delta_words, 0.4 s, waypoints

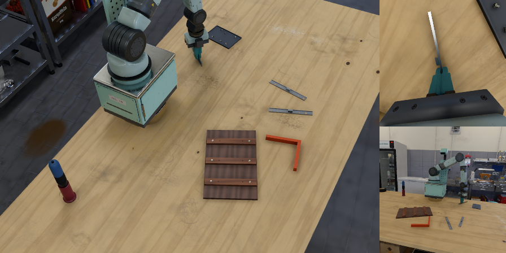R -55 1442 1615, 0 100 0, 94 0 33, 4. Camera 1465, -5 77 64, 100 6 0

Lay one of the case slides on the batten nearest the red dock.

R right 3 down 1 away 1 tipnear 4 tipleft 9 open 2
